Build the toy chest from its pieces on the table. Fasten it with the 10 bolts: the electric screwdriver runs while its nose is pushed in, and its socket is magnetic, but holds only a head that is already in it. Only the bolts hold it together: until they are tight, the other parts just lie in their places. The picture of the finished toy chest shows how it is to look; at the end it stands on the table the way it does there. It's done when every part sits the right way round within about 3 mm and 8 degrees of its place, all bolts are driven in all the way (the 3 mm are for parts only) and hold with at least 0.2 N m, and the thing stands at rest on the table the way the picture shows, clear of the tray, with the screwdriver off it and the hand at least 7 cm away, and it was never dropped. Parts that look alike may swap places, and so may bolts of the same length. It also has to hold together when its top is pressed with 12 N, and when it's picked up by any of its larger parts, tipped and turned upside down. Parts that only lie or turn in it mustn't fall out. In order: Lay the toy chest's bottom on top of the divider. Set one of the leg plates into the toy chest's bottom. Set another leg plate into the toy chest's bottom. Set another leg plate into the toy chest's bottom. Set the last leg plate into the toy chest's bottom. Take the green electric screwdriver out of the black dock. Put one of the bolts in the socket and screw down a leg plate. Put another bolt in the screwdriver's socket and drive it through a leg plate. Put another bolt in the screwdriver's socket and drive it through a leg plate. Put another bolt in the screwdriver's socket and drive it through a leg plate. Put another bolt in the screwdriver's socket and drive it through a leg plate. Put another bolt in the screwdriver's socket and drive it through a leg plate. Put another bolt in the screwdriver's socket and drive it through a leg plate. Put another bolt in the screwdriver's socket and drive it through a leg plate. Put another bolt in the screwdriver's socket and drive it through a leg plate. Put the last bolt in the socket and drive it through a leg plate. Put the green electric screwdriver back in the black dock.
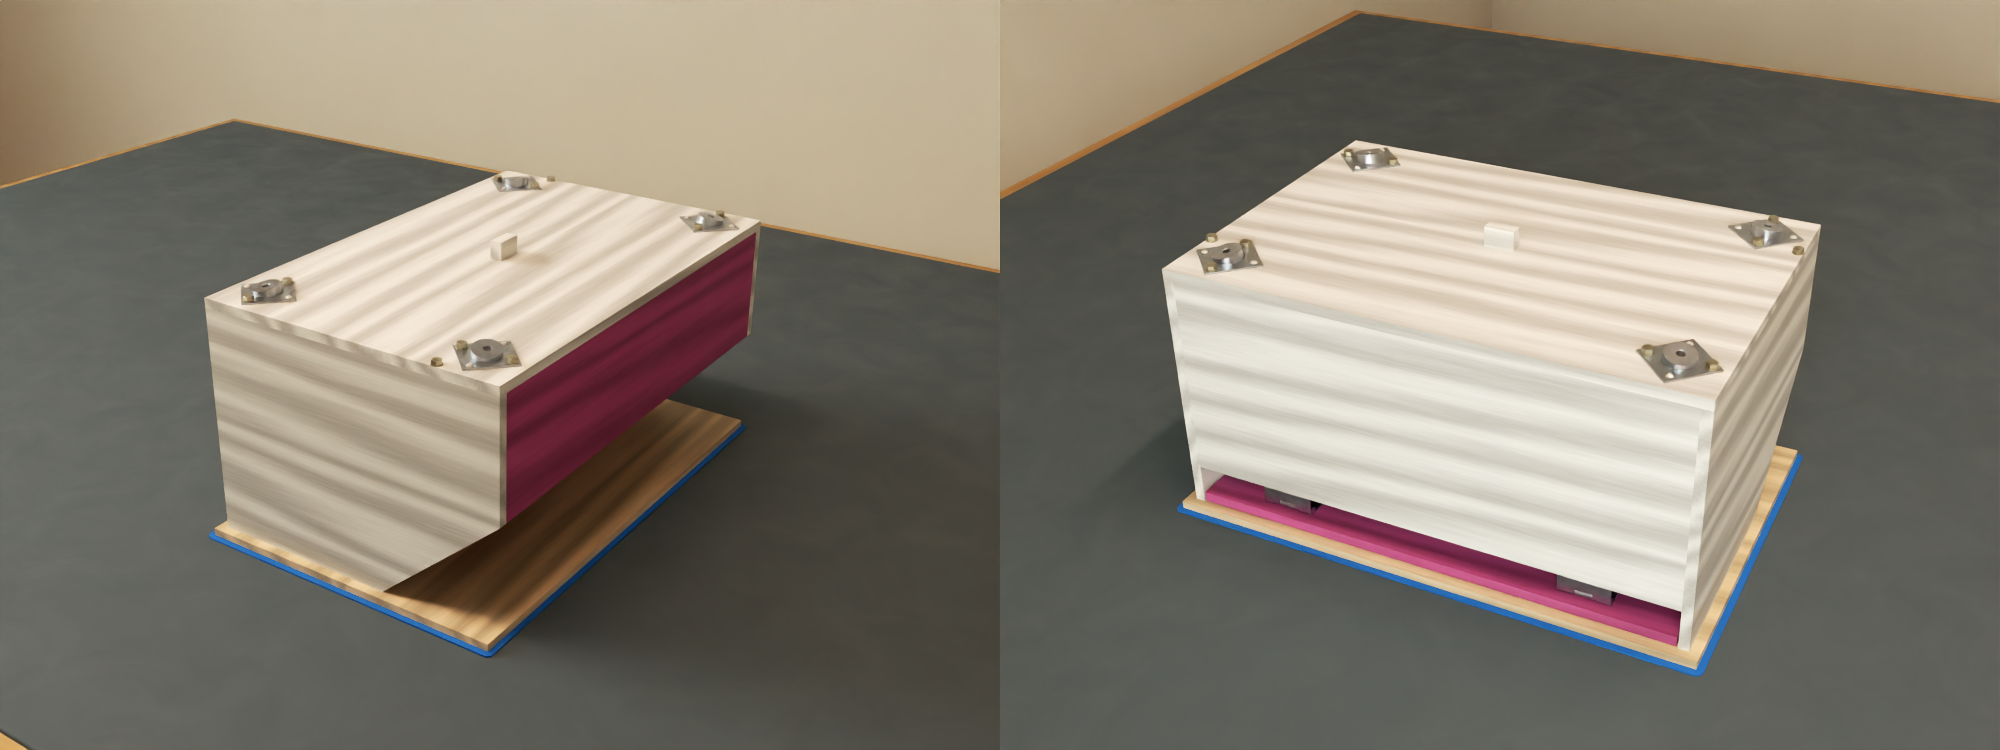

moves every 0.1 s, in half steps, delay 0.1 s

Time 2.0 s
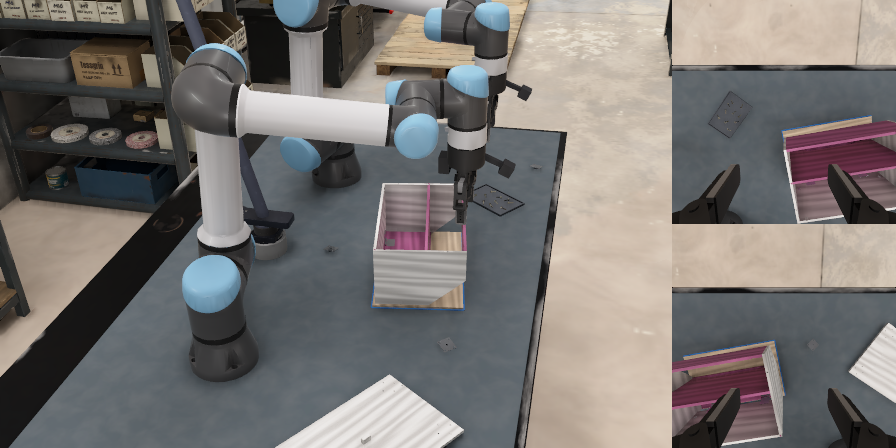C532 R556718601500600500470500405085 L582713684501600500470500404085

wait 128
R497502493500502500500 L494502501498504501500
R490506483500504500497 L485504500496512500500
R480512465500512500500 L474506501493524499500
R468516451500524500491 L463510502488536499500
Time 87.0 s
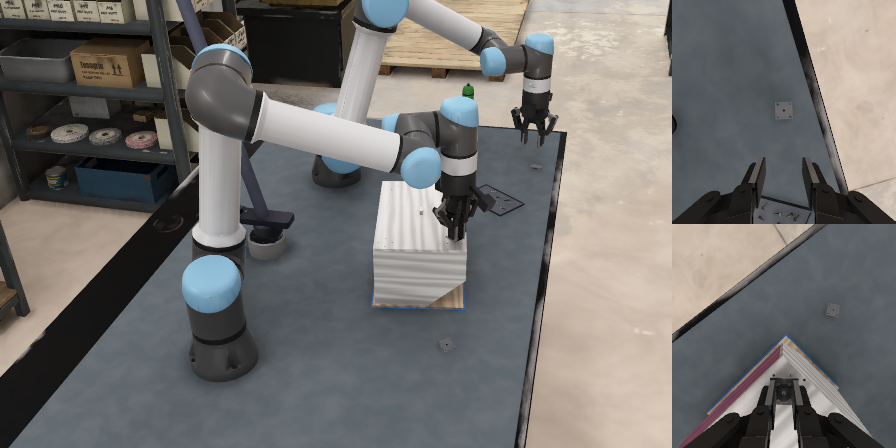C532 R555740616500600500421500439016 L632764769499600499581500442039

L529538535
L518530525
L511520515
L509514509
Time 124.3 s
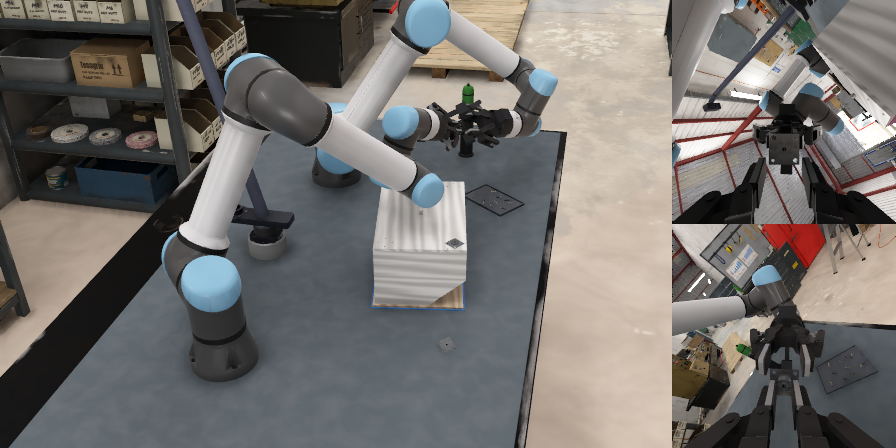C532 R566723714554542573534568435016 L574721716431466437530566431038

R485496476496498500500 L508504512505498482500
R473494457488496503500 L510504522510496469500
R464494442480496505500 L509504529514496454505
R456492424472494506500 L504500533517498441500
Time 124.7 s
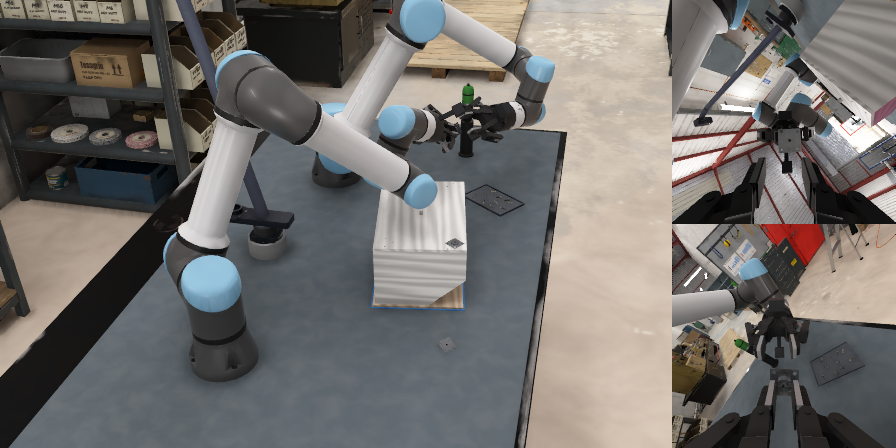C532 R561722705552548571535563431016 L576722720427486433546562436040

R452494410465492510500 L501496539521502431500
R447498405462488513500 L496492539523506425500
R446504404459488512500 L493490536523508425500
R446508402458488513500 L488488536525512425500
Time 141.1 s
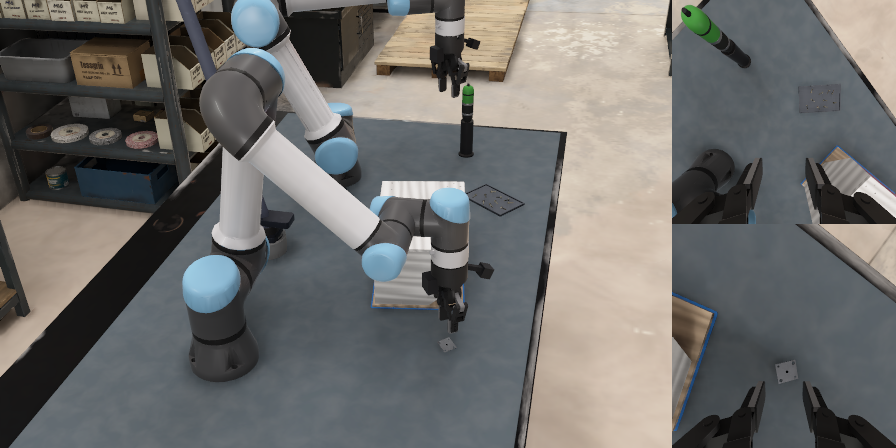C532 R546772580500600500529500404040 L566711749500600501554500416046

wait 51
R500500500500492500500
R498502501500482500500
R496504502500466500500
R496506502500448500500
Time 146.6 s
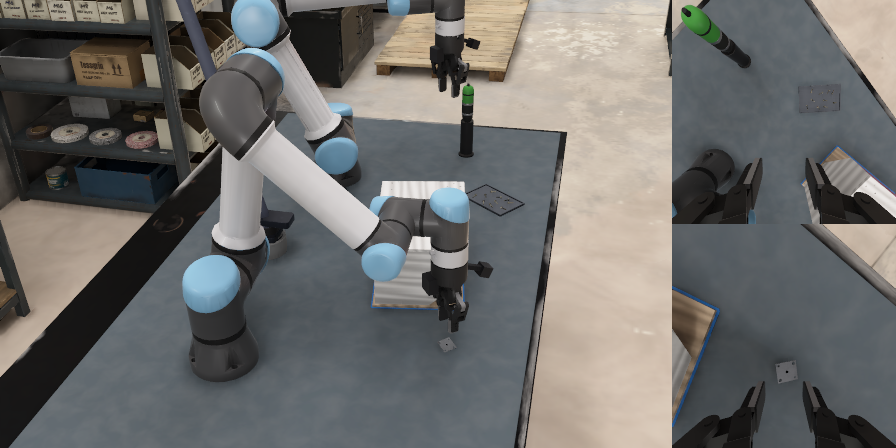C532 R546772580500600500538500407040 L566711749500600501554500416046

R495510504498436501500
R495512504498432501500
R495512504500428500500
R495512504500428500500
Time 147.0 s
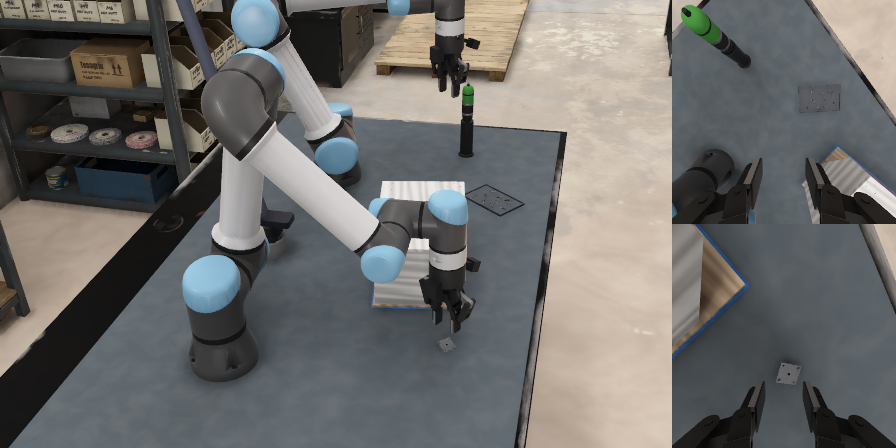C532 R545774581500600499576499436040 L566711749500600501554500416046

R495512504500426500500
R497510503500426500500
R497510503500426500500
R495512504500428500500
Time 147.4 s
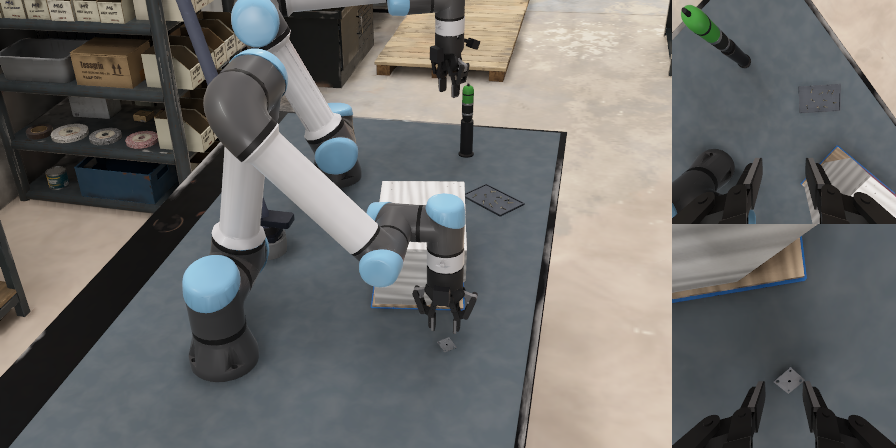C532 R544777582500600499599500486040 L566711749500600500554500416046

R495514504500432500500
R497516503500438500500
R499518503500454500500
R500518500500470500500
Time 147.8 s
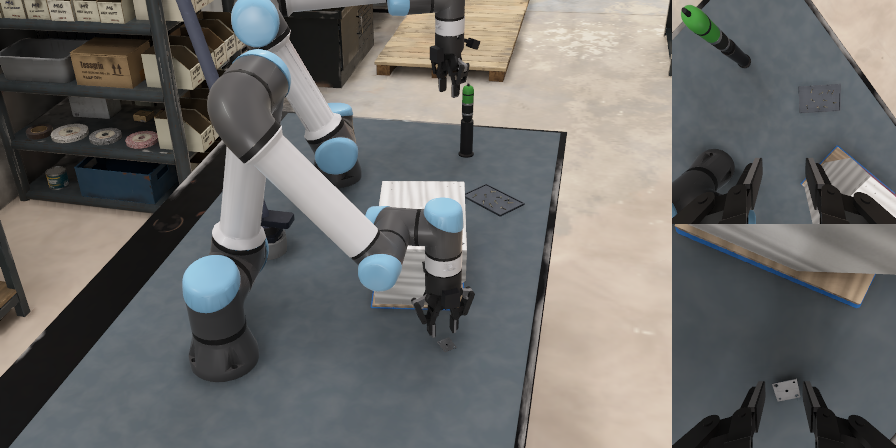C532 R543780583500600499594500534040 L566711749500600501554500416046

R500518500500484500500
R500516500
R500512500
R500508500
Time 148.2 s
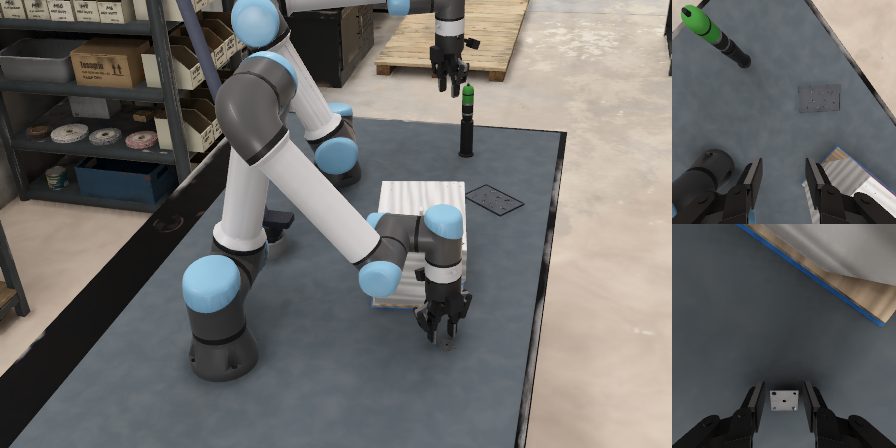C532 R543783583500600499590500543040 L566711749500600501554500416046

hold
hold
hold
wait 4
R500500500500500500496
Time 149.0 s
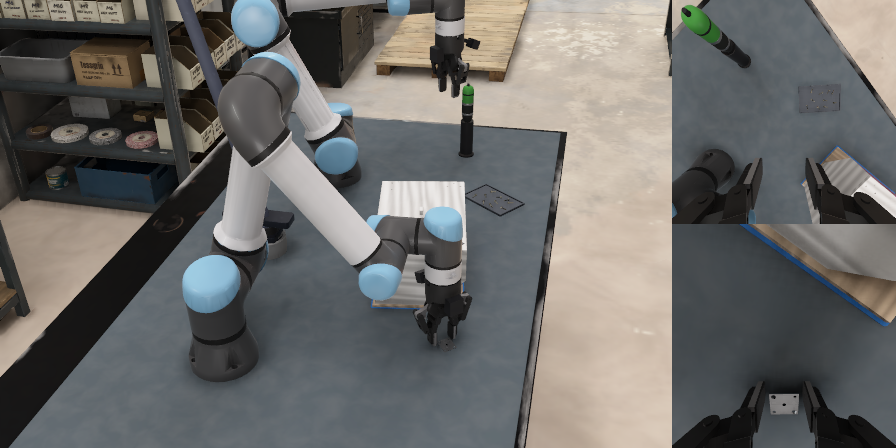C532 R543784583500600499590500543040 L566711749500600501554500416046

hold
hold
hold
R500500500500500500496
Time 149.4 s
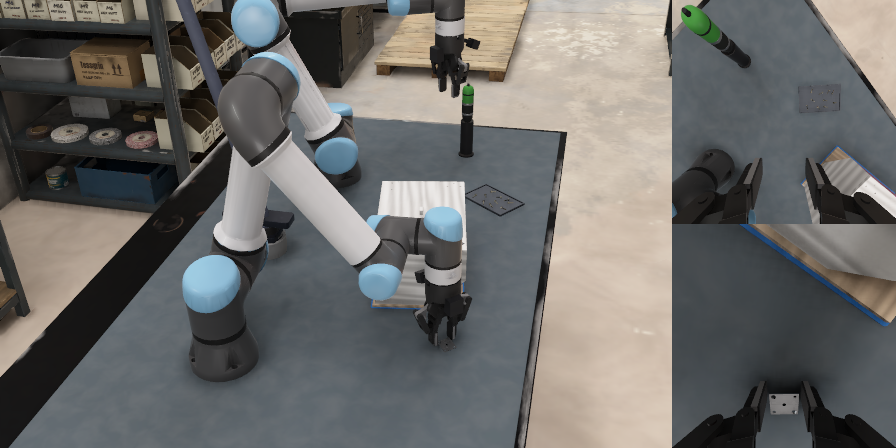C532 R543784583500600499590500543036 L566711749500600501554500416046

hold
R500500500500500500496
hold
R500500500500500500492
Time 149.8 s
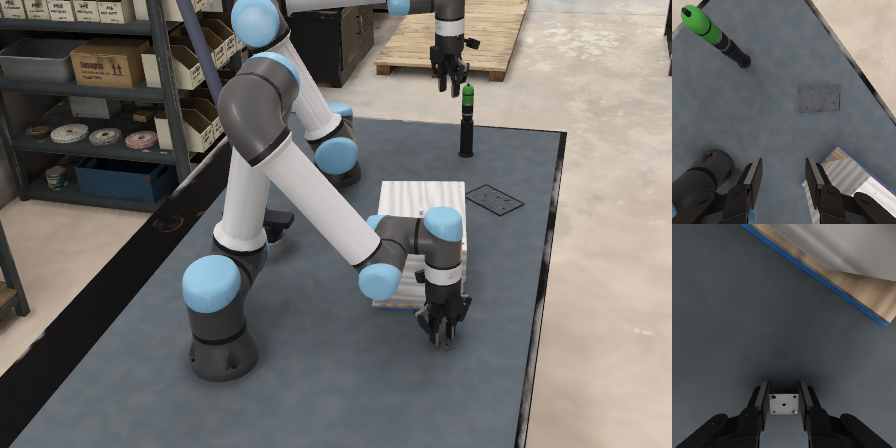C532 R543784583500600499590500543031 L566711749500600501554500416046

hold
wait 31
R500496500 L500502500499498503500
R501486502 L499506498494496507500
R499468503502504499500 L498512496492492515503
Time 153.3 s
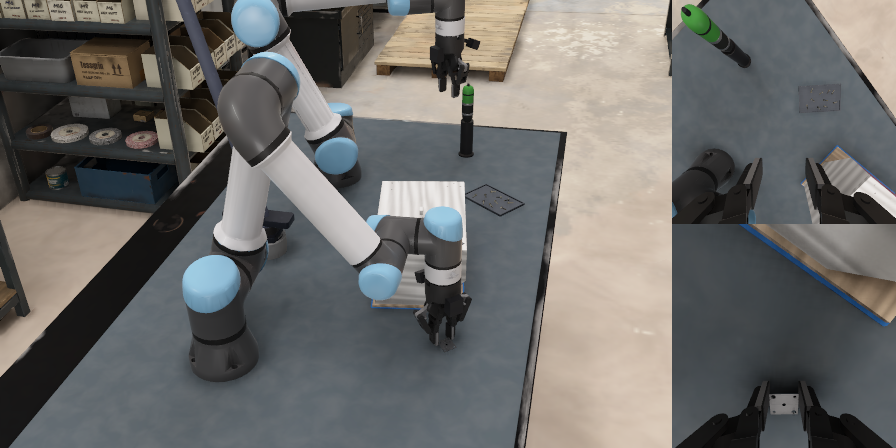C532 R543784583500600499590500543030 L566712749499600500554500416046

R499444507505510496500 L498518492485486529500
R501424511508516494500 L498524490477480541495
R501406517512524492500 L495530489473476555500
R502394523515532489500 L495532489470472564492
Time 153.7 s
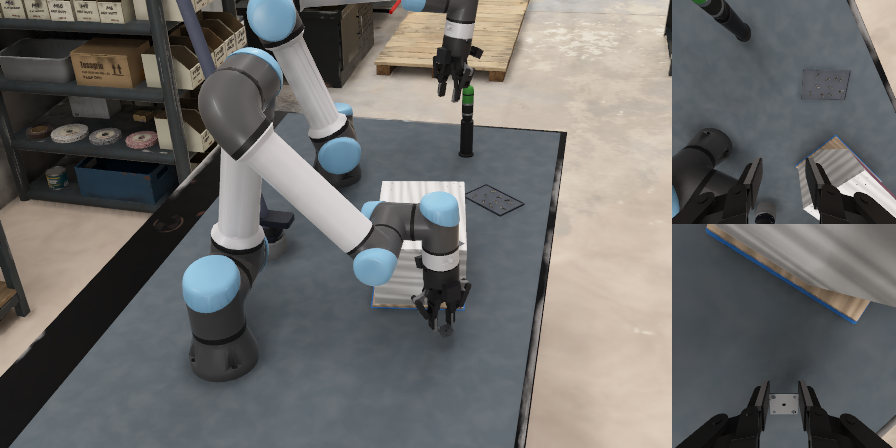C532 R543770585504600503594495534030 L566716747477596486563504423046

R503394530519536489500 L495530489472472568500
R503396534523540487500 L494528487474474572500
R502400543524540489500 L492526484477478575497
R502408552526540490500 L490524483478482576494
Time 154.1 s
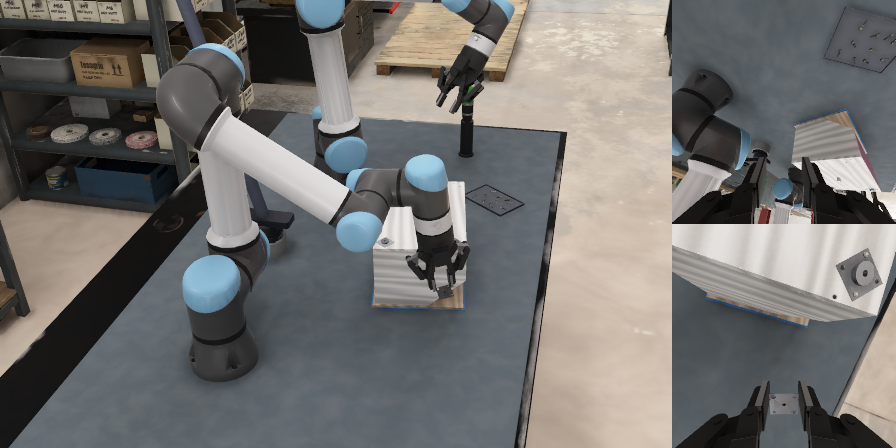C532 R543747591517598514598482506030 L564722744439569461571524434034

R504418566527538492500 L487520482481484577500
R504428580529538491500 L485516483483488578497
R503438591530538493500 L483514482485492577500
R502452598531538495500 L480508481485494573500
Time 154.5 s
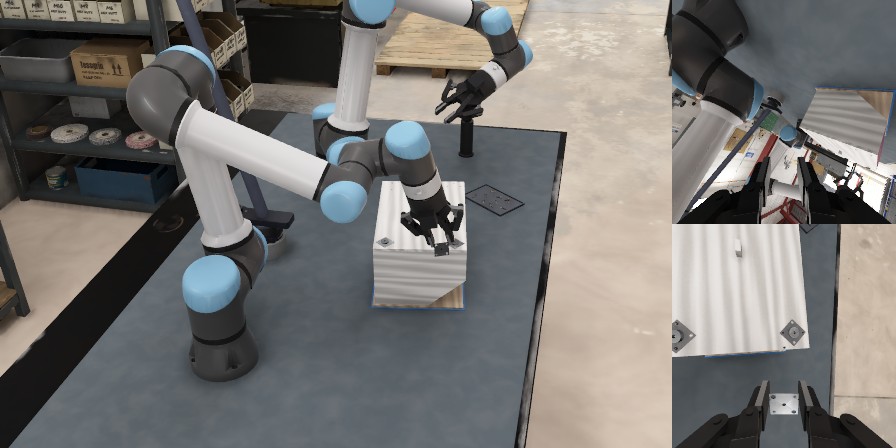C532 R544730607529592526594478473030 L561726740418522447556553436029

R503464602532536494500 L481504482488498561500
R505472606535536495500 L483500486491500546500
R506480608536534497500 L486498489495500527500
R503484611537532498500 L490500492498500514503
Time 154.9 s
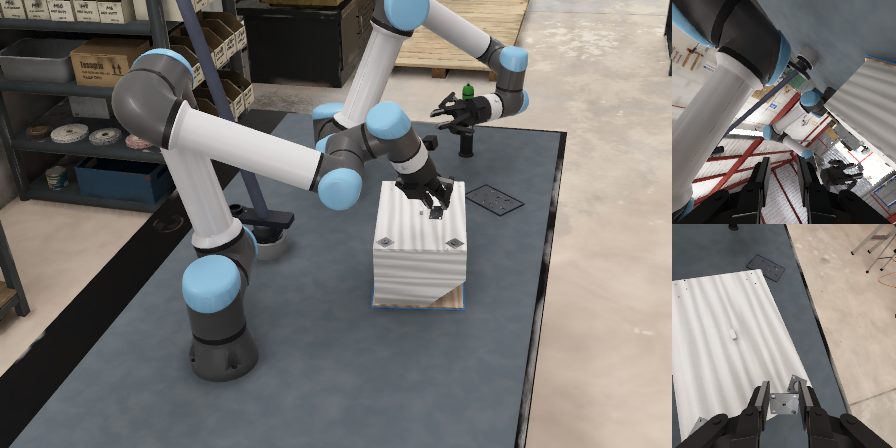C532 R545723629541584537582485444030 L557727737417485446533566432029

R503486611537532498500 L496498495498500505503
R504490613539532498500 L499500498498500501503
R504494613539530499500 L500500500500500500495
R502496609540526501500
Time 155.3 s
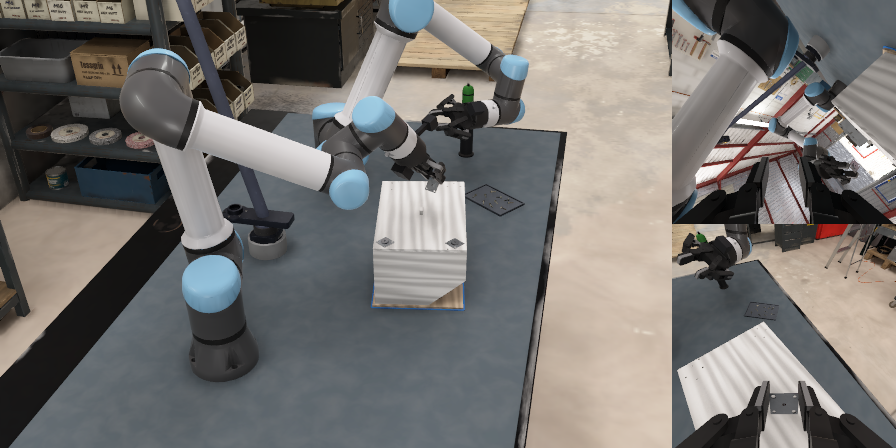C532 R546720653551572546565502424030 L556727736418481446530566431032

R505498610543526502500
R506500612543526502500
R507502614543524502500
R506500612543522502500
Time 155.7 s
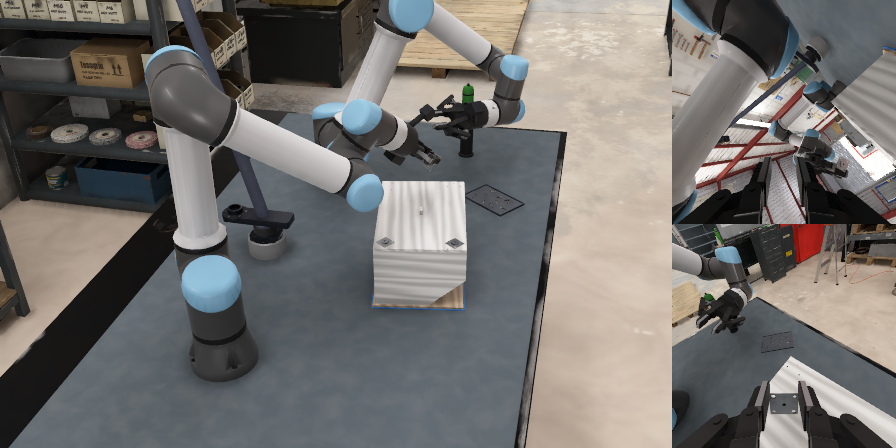C532 R546719677560559555549528417030 L556727736418481446530566431027

R506500612546520505500
R504500608544518504500
R503502607539516504500
R502502605532512503500
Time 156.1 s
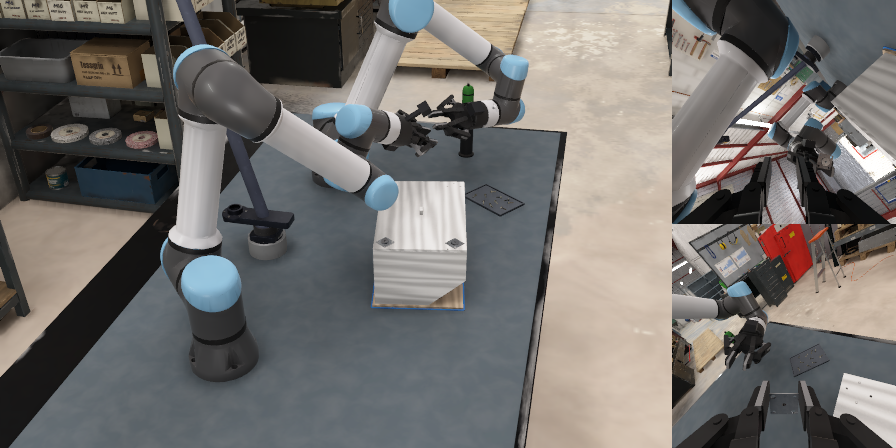C532 R547719700566543561535554424030 L556727736418481446530566431027

R503504596523508502500
R500504581516504501500
R500502562
R502500543
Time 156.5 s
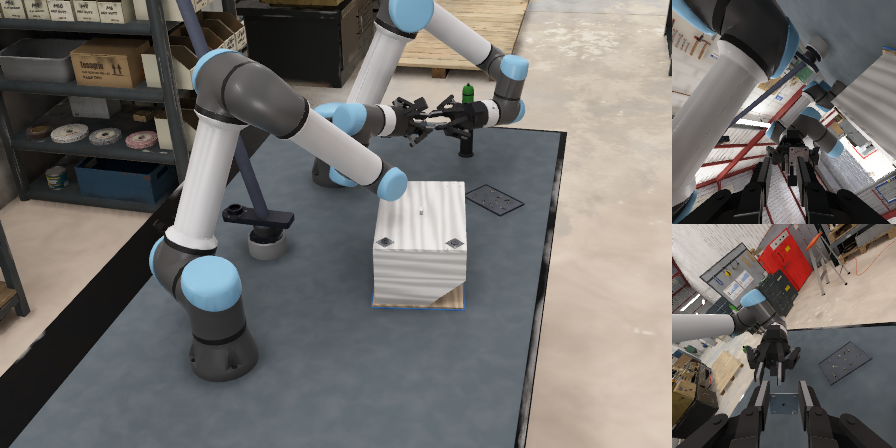C532 R548719720569535564530566431030 L556727736418481446530566431027

R504502527
R501502517
hold
R501500502
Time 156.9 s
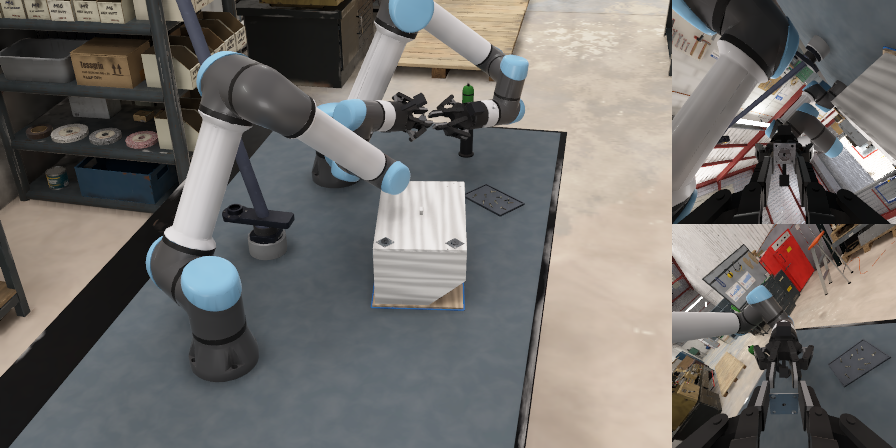C532 R548719725569535564530566432030 L556727736418481446530566431027

hold
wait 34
L497500499
L494500496498502501500
L488498492
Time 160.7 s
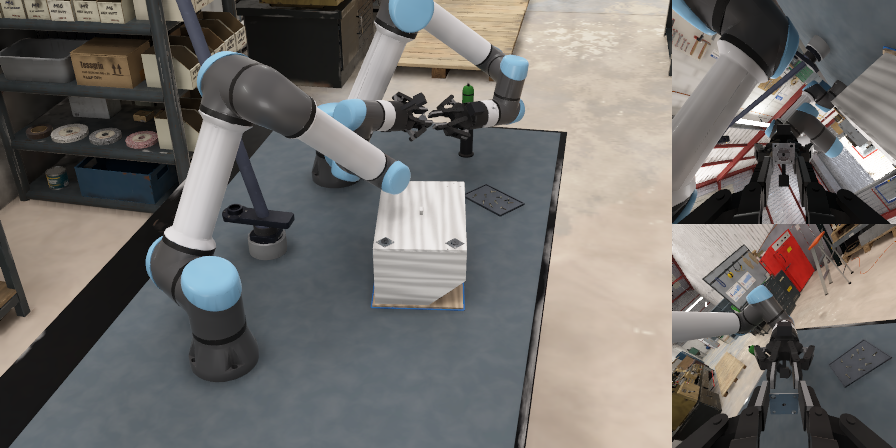C532 R548719725569535564530566432030 L556727736418481446530566431027

L481494487497502504500
L478494486497504503500
L481494487
L483494488
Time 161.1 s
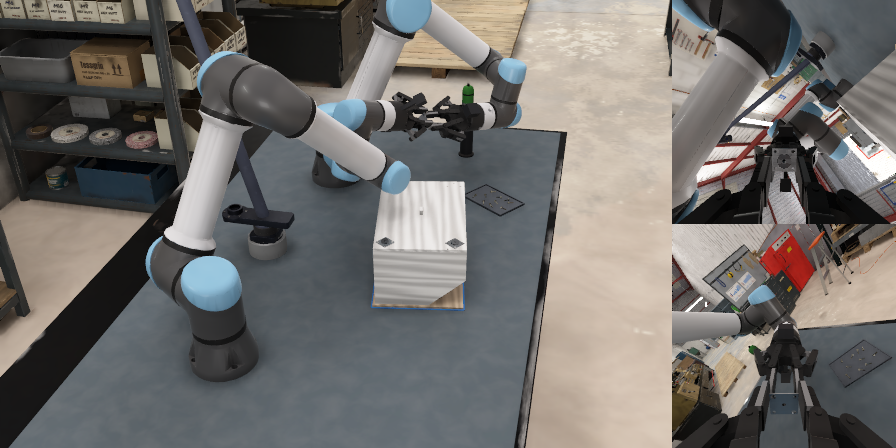C532 R548719725569535564530566432030 L552726733417478448527565429027

L490496492
L494500496
L497500499
hold
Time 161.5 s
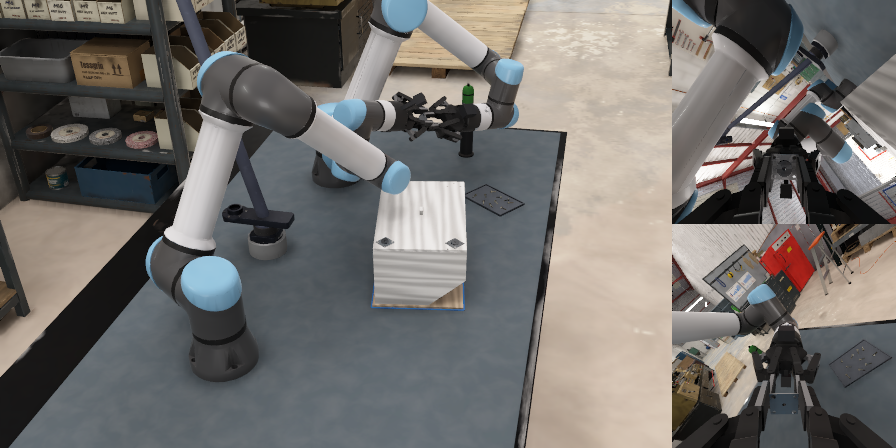C532 R548719725569535564530566432030 L550725731417478449527565429027

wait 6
L497500499
L495498498
L494498496
hold
